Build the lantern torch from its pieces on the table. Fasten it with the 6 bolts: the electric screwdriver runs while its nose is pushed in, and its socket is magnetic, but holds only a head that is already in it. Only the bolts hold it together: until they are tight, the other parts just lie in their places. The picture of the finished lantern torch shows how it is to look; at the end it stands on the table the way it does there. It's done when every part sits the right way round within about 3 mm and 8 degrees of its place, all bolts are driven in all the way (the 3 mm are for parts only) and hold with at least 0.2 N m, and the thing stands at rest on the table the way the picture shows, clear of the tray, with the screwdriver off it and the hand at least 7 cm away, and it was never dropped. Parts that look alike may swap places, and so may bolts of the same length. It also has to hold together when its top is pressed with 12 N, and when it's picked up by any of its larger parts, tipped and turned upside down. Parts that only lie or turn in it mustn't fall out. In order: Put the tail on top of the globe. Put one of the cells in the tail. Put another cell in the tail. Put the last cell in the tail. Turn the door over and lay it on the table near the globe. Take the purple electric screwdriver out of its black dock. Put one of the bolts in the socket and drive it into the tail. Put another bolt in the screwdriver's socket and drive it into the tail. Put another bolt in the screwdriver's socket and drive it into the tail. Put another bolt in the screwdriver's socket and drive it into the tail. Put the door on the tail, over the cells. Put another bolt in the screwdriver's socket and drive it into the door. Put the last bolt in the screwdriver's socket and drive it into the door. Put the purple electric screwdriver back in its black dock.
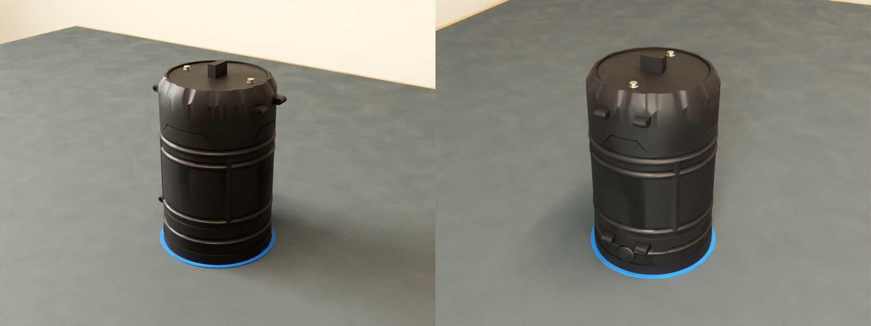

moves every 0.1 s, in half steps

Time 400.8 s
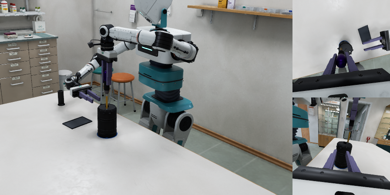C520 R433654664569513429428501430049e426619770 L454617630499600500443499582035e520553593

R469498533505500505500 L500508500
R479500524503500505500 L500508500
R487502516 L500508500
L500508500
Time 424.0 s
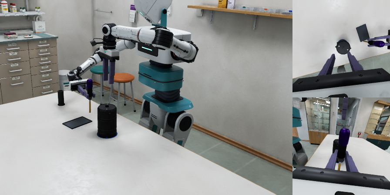C520 R423650673553519418416501446029e428612786 L458616632498600500443499582052e522551593

R432472566502524500500 L556500421
R432474566500524500500 L558502422e574508467
R432476566500524500500 L558504422
R430476568500524502500 L556504421
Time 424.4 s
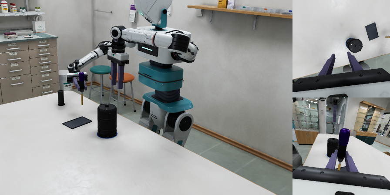C520 R408645688537520409407501463029e432604799 L470616615498600500443499582052e540554585

R430478568500524502500 L556506421
R430480568498524500500 L554508423
R429480570498522500500 L551508426e561514489
R429482570500524500500 L543508437
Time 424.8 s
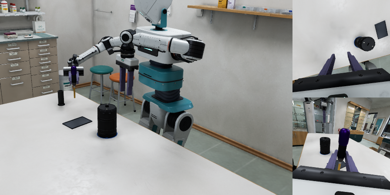C520 R392640704519519404402500480029e436597807 L482618597498600500443499582052e556558581

R429484570500524500500 L534506452
R429486570498524500500 L525506468
R429486570498526500500 L514502478
R429488570500526500500
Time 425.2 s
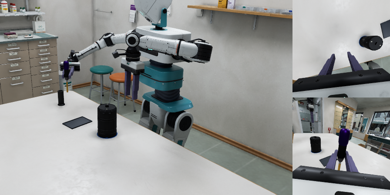C520 R376637720500519402400500500029e438591811 L488619589498600499443500582052e562561580

R434490567500524500500
R444490556498520500500 L500500500
R457494543498516500500
R470496529500512500500
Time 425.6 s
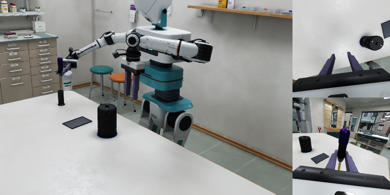C520 R363635733485518403401501515029e439590812 L488619589499600499442500582052e562561580

R480496519500508502500
hold
hold
hold
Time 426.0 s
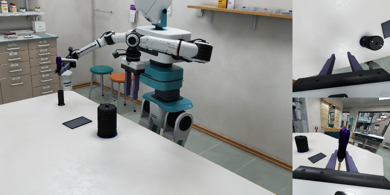C520 R361635735482518403402500519029e439589812 L488619589499600499442500582052e562561580

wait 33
R500500500
R500504502
R500510502
R500518500
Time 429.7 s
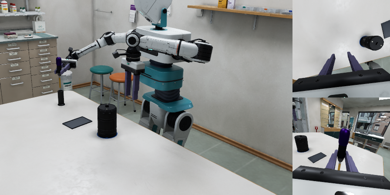C520 R361636736482518403402500519029e439590812 L488619589499600499442500582052e562561580

R500524498
R502530498
R502536500e494518489
R500544502
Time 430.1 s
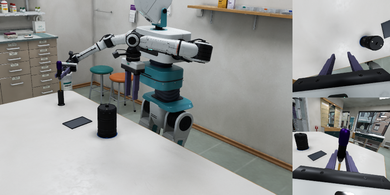C520 R361643736482518403402500519029e438595810 L488619589499600499442500582052e562561580

R498548500
R500554498
R500552500
R500546500
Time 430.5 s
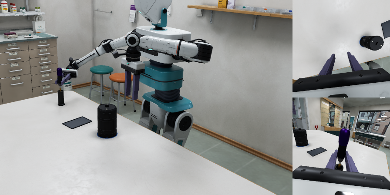C520 R361655736482517403402500519029e437603805 L488619589499600499442500582052e562561580

R500540500
R500530500
R500522500
R500516500
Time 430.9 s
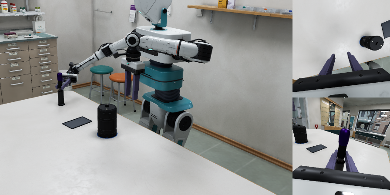C520 R361662736482518403402500519029e436609800 L488619589499600499442500582052e562561580

R500512500
R500508500
R500504500
hold
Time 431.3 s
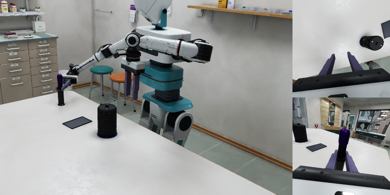C520 R361665736482518403402500519029e435611799 L488619589499600499442500582052e562561580

R500500500
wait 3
R500500500500500500525
hold
hold
R500500500
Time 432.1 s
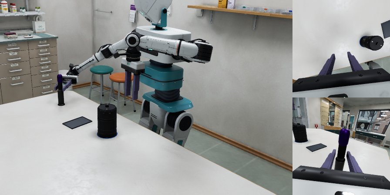C520 R361665735482518403402500519054e435611798 L488619589499600499442500582052e562561580

hold
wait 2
R501500506
R503498515
R505496525
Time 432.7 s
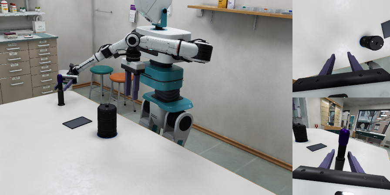C520 R361665737482518403402500519054e436611799 L488619589499600499442500582052e562561580

R507494536
R507490546
R510490553
R509490549
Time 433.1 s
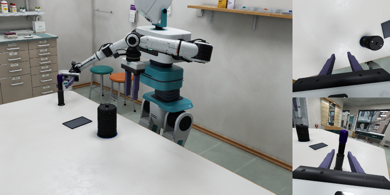C520 R363663747481518403402500519054e437609802 L488619589499600499442500582052e562561580

R507492540
R505496529
R503498517
R501498506
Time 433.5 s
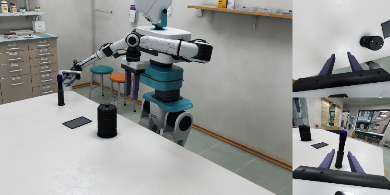C520 R364661754482518403402500519054e437609802 L488619589499600499442500582052e562561580

hold
R500500500
hold
hold
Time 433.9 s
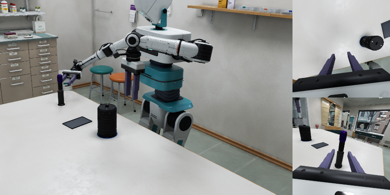C520 R364661754482518403402500519054e437609802 L488619589499600499442500582052e562561580

hold
hold
hold
hold
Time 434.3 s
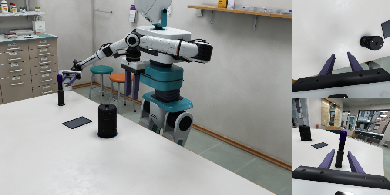C520 R364661754482518403402500519054e437609802 L488619589499600499442500582052e562561580

done
